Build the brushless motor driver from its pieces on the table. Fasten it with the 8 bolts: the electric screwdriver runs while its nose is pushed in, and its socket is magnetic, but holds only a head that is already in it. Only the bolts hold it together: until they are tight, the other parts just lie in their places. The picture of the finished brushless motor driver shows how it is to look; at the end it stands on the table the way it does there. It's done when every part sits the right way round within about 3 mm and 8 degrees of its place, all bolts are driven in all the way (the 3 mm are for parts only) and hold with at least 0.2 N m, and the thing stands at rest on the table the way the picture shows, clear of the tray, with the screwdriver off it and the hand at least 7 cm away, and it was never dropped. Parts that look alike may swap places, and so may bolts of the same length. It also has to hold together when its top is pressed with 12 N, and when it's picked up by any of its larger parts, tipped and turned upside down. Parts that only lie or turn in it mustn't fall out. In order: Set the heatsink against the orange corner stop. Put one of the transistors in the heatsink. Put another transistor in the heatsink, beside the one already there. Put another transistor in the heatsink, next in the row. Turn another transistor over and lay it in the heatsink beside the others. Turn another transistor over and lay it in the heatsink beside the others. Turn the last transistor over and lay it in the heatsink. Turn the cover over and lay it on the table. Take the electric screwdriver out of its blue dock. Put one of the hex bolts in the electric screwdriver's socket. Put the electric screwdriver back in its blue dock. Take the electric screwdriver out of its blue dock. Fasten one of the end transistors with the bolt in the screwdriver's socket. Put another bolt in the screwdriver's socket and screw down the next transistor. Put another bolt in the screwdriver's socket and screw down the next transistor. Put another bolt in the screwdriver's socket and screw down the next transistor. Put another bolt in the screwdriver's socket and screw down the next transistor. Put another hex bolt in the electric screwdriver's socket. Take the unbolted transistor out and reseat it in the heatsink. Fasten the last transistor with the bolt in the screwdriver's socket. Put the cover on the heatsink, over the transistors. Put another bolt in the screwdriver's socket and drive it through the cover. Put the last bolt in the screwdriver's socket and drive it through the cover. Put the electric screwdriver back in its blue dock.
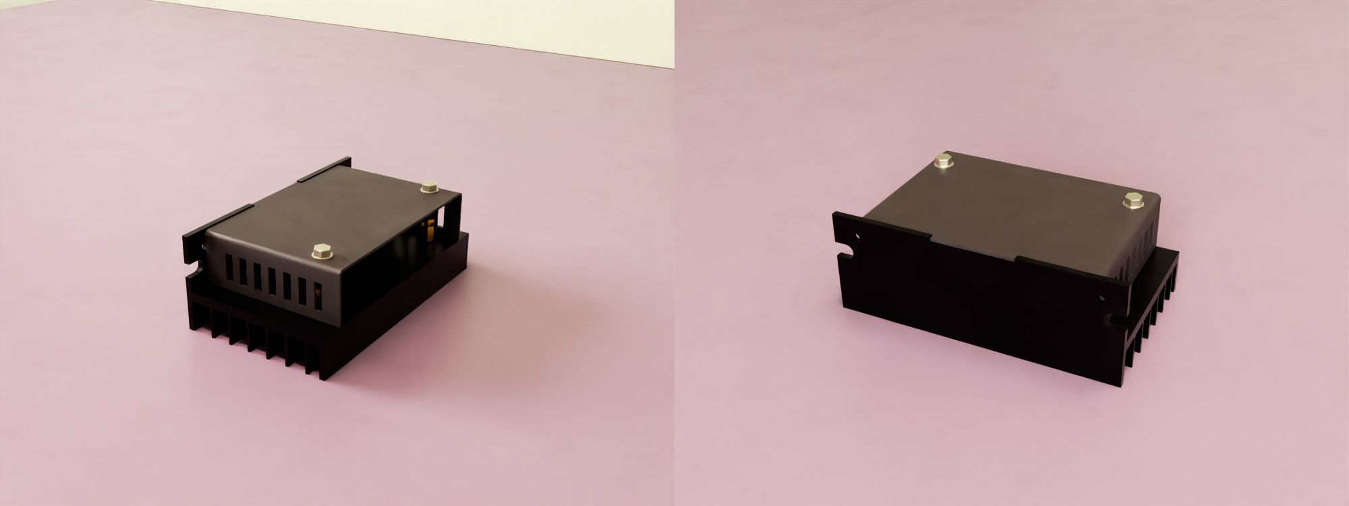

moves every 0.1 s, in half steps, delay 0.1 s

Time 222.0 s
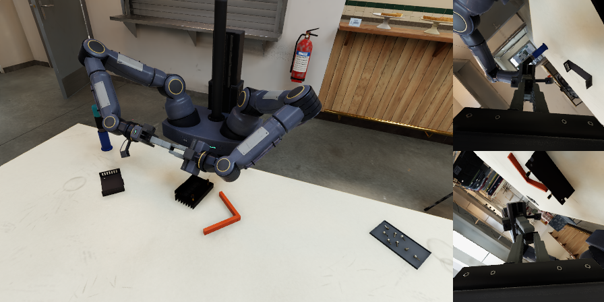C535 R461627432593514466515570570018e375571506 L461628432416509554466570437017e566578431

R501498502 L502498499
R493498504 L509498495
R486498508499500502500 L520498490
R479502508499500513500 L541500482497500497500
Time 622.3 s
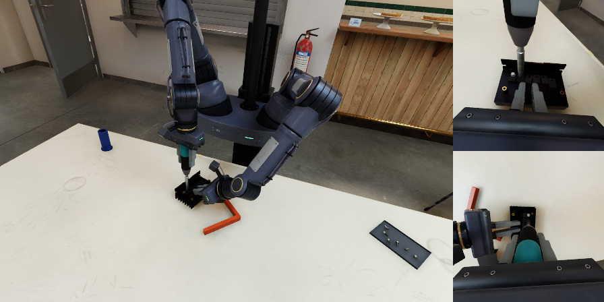C535 R476630414499600498413500550033e465515468 L484658412434556549560500580011e565561401

hold
hold
hold
hold
hold
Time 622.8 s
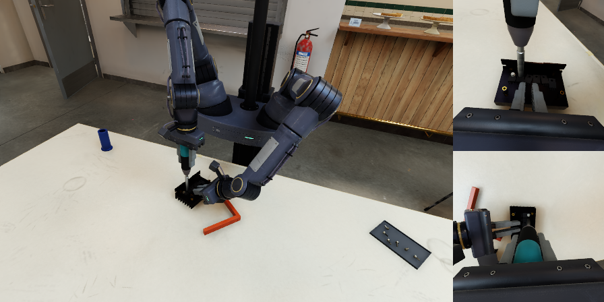C535 R476630414499600498413500550033e465515468 L484658412434556549560500580011e565561401

hold
hold
hold
hold
hold
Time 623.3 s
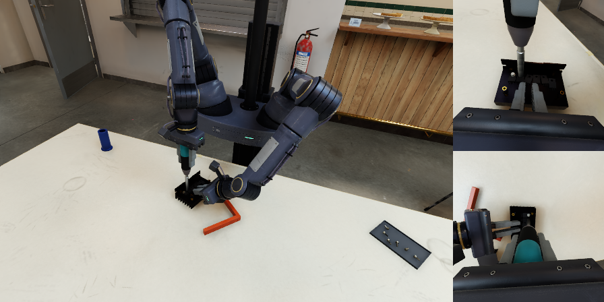C535 R476630414499600498413500550033e465515468 L484658412434556549560500580011e565561401

hold
hold
hold
hold
hold
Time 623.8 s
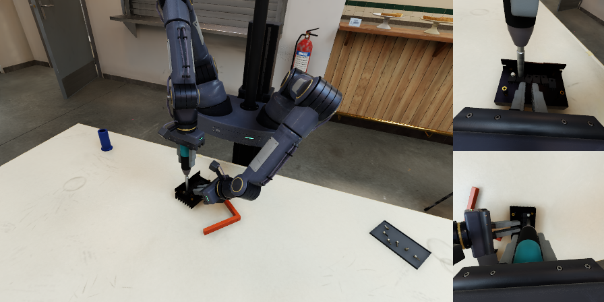C535 R476630414499600498413500550033e465515468 L484658412434556549560500580011e565561401

hold
hold
hold
hold
R501496502
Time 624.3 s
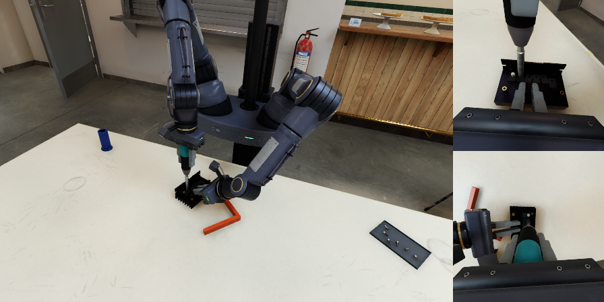C535 R476630414499600498413500550033e465515468 L484658412434556549560500580011e565561401

R501492502
R501482502
R501472502
R501466502
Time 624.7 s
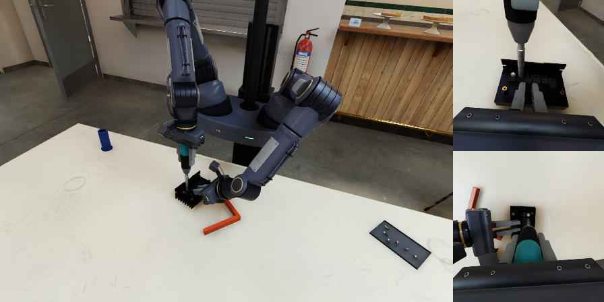C535 R476628414499600498413500550033e464514469 L484658412434556549560500580011e565561402

R501460502 L502504501
R501446502 L504496501
R501436502 L510484497
R501428502 L521466486
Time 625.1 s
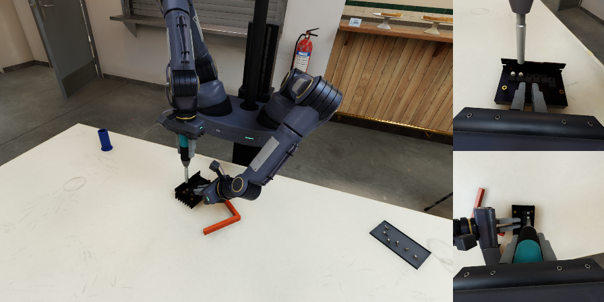C535 R476619414499600498413500550033e464511474 L485658412434557549560500580011e565561402

R501432502 L537454475498500501503
R501450502 L555456468496502499503
R501466502 L573466463488504501503
R501484502 L588482465477508500503
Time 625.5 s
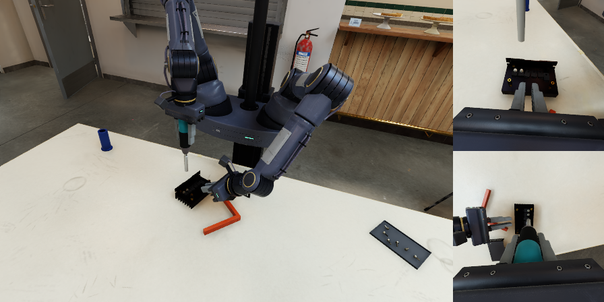C535 R476607414499600498413500550033e463508481 L494650406434558548560502580011e570553403

L603494467467512501503
L606502472465514500496
L610504471465514500500
L613502472464516498500
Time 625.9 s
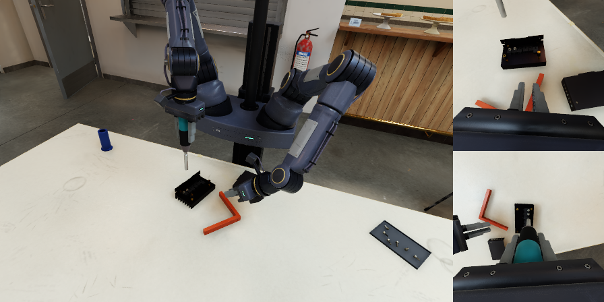C535 R476606414499600498413500550033e463507481 L515649399437568539566520572014e583545407

L611502475463518496505
L609500475463518496500
L607500476465518495500
L607502474465518493500
